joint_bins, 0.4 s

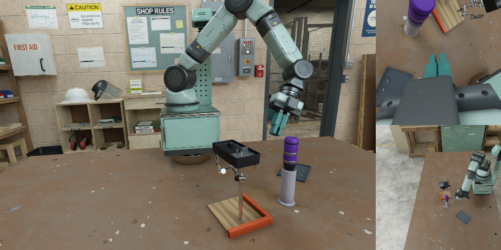R joints -62 39 -3 110 -36 52 89, 303 262 199, 31 -46 -84, -11 -89 44, 6. Camera 917 -73 391, -97 7 -24, 8 100 -4

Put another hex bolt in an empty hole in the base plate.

111 139 88 129 113 159 193 0
